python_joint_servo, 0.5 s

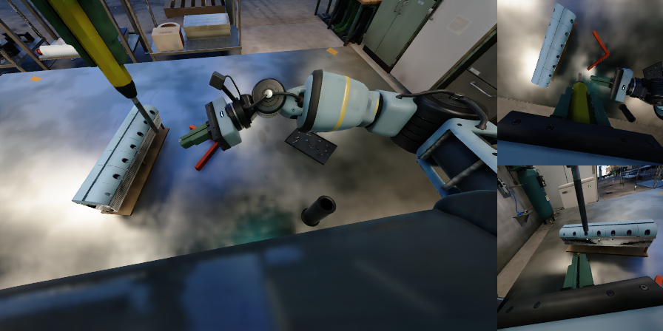R joints 109 29 -86 100 -51 32 -56, 479 90 902, -12 93 -34, 99 12 0, 2. L joints 153 31 -90 90 116 -105 63, 498 148 1086, -1 -1 -100, 0 -100 1, 30. Torso joints 320. Base. Camera 209 -11 1205, 51 -9 -85, -17 -99 0
right.servo_j([1.901, 0.500, -1.501, 1.749, -0.894, 0.556, -0.975])
right.gripper.move(0.002)
left.servo_j([2.663, 0.539, -1.570, 1.571, 2.029, -1.828, 1.091])
left.gripper.move(0.030)
torso.move(0.320)
base.move(0.000, 0.000, 0.000)

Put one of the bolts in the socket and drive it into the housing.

right.servo_j([1.876, 0.460, -1.522, 1.770, -0.772, 0.305, -1.072])
right.gripper.move(0.000)
left.gripper.move(0.000)
torso.move(0.321)
